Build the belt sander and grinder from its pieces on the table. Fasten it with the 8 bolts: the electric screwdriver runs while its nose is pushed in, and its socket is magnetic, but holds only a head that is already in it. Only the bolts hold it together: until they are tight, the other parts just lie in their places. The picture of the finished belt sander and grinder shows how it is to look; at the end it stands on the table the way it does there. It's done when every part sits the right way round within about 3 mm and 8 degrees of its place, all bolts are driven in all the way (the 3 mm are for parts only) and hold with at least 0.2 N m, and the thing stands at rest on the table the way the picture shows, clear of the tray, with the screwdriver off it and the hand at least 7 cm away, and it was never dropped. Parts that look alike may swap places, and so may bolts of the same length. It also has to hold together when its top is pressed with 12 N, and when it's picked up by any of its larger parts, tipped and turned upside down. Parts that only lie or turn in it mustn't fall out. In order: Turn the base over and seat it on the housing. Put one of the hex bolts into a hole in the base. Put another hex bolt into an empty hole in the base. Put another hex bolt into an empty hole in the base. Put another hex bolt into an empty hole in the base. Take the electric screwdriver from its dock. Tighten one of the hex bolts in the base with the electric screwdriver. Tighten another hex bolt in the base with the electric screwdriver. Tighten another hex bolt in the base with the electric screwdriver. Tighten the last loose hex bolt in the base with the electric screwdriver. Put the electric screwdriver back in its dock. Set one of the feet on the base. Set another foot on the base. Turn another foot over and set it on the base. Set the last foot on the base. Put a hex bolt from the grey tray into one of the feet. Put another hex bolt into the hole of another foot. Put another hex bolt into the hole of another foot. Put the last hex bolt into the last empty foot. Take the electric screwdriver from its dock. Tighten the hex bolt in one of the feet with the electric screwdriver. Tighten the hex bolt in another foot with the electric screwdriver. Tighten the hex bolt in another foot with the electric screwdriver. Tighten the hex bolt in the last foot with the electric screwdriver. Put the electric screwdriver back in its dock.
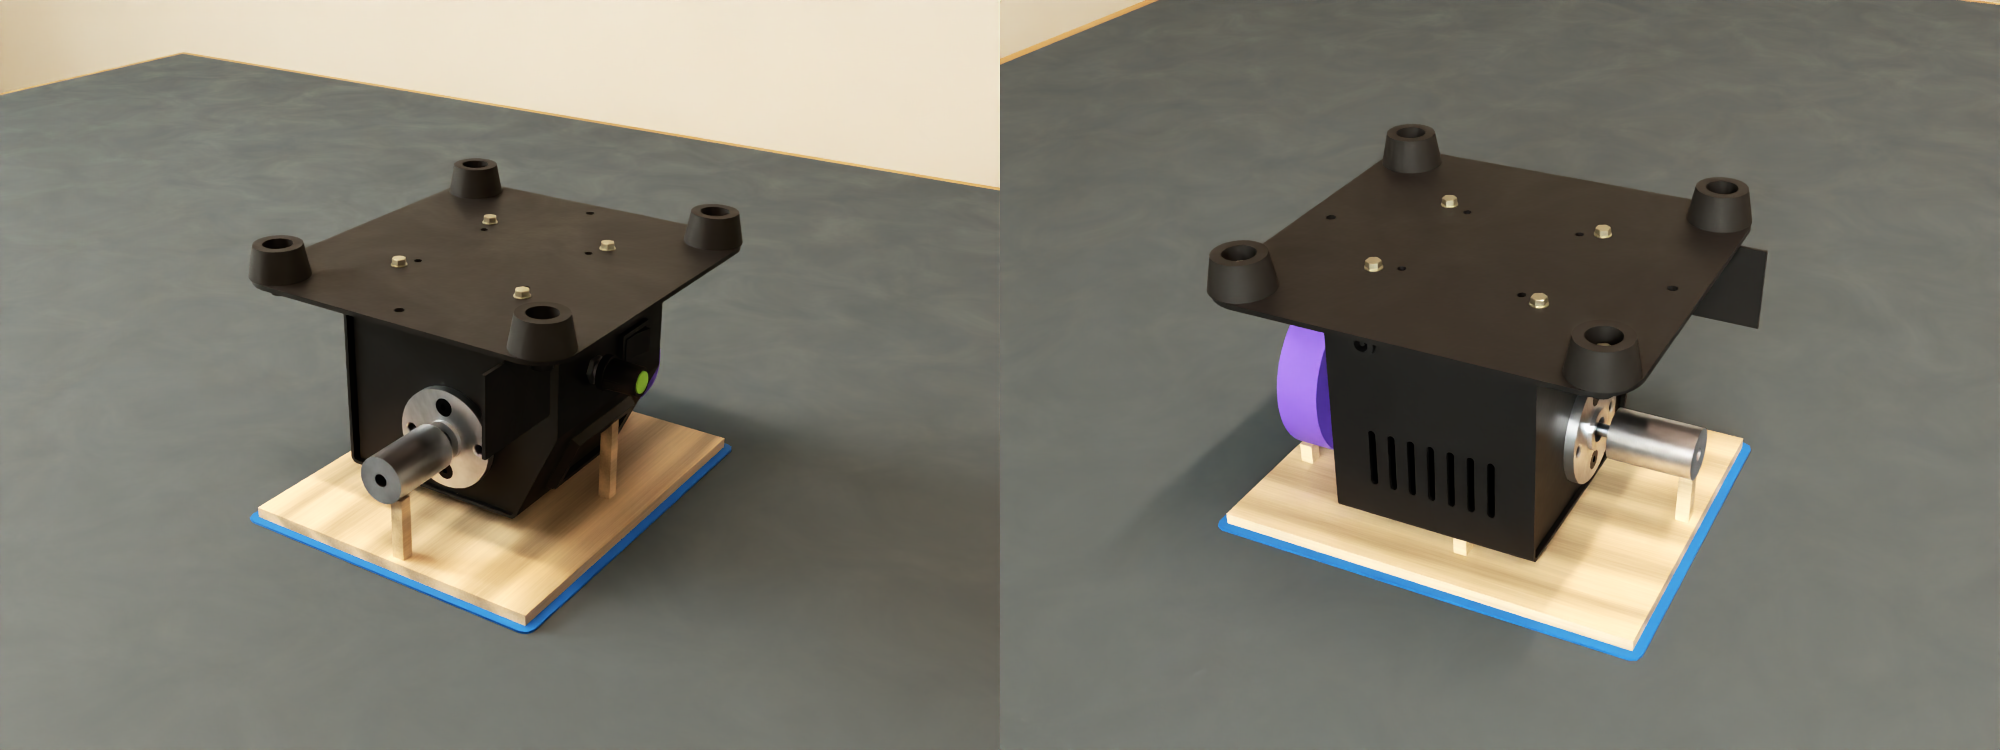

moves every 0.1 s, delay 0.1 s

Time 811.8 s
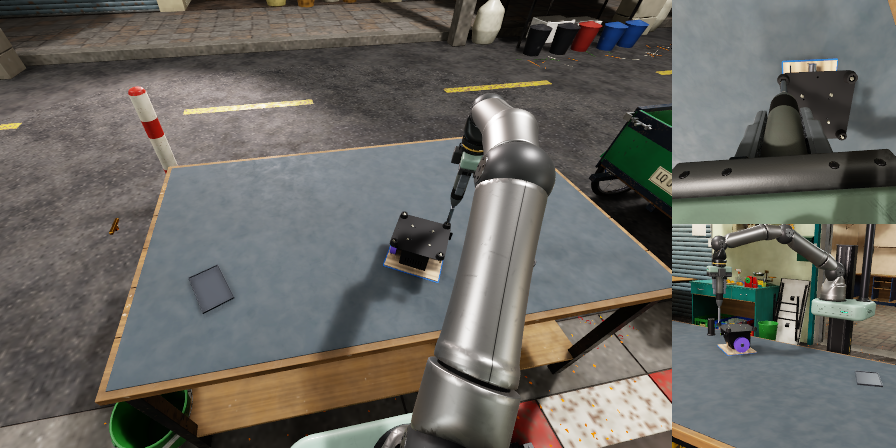C546 R588648425499600501466501406035e563573339

R500499500
R500500500
R500501500
hold
R500500500
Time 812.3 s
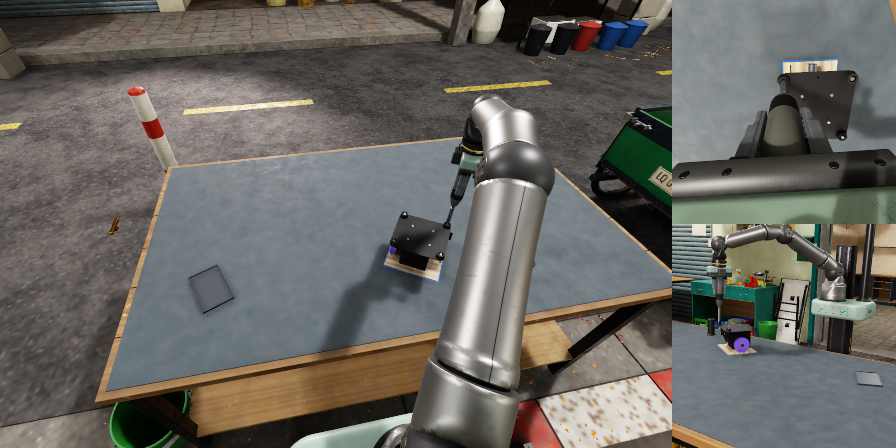C546 R588649425499600501467501406035e563573340

R500501500
R500501500
R500500499
R499500499
hold
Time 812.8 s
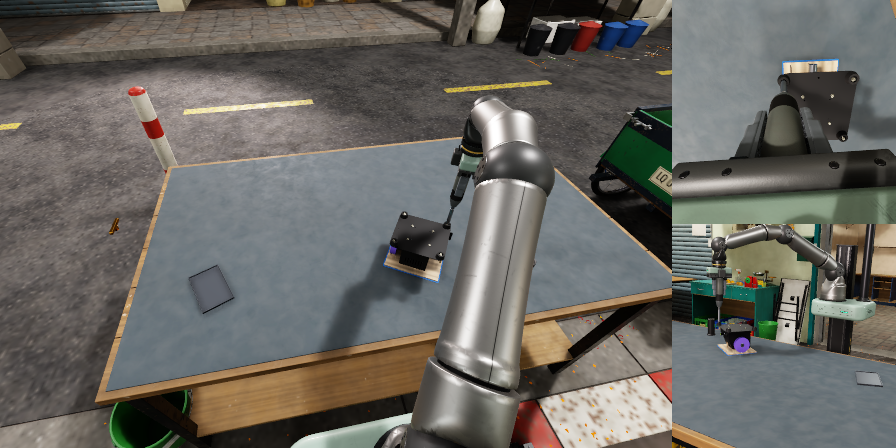C546 R588650424499600501466501406035e563573340

hold
R500500501
hold
hold
hold
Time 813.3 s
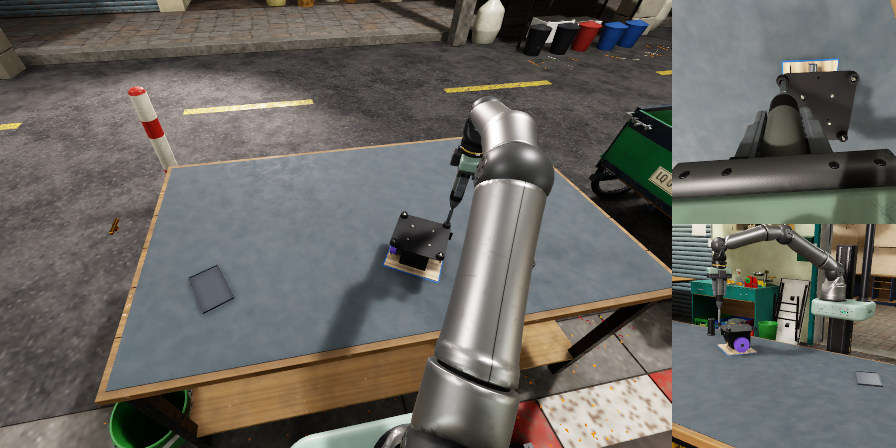C546 R588650425499600501466501406035e563573340

hold
hold
hold
hold
hold
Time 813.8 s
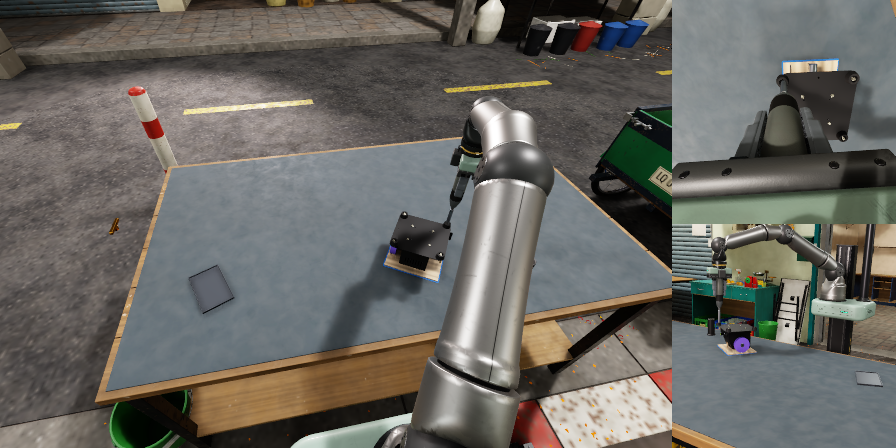C546 R588650425499600501466501406035e563573340

hold
hold
hold
hold
hold
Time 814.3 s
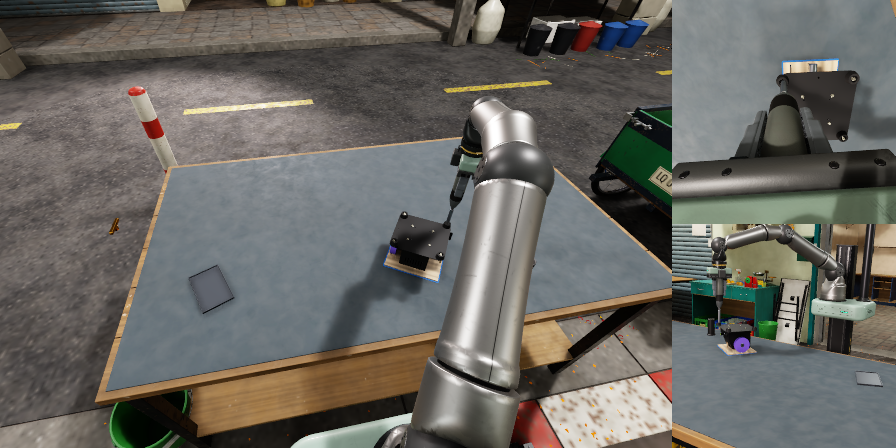C546 R588650425499600501466501406035e563573340

hold
hold
hold
hold
hold
